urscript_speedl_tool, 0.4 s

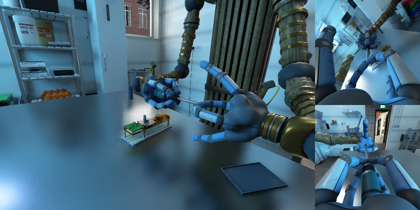R 62 141 528, 56 1 -83, -59 71 -39, 24, tips 0 -20 177, 20 3 178, -2 24 178, -22 0 177. L 134 140 434, -59 0 81, 81 0 59, 0, tips 0 9 162, 120 0 175, 0 -9 162, -120 0 175. Base. Camera 345, 0 32 95, 100 -1 0

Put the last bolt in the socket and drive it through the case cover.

speedl(in_tool([0.000, 0.000, 0.000, 0.00, 0.00, 0.00]), a=5) # right
rq_move(243) # right
set_thumb([0.000, 0.000, 0.000]) # right
set_index([0.000, 0.000, 0.000]) # right
set_middle([0.000, 0.000, 0.000]) # right
set_ring([0.000, 0.000, 0.000]) # right
speedl(in_tool([0.000, 0.001, 0.029, 0.00, 0.00, 0.00]), a=5) # left
rq_move(255) # left
set_thumb([0.000, 0.000, 0.000]) # left
set_index([-0.006, 0.000, 0.003]) # left
set_middle([0.000, 0.000, 0.000]) # left
set_ring([0.006, 0.000, 0.000]) # left
set_base([0.000, 0.000, 0.000])
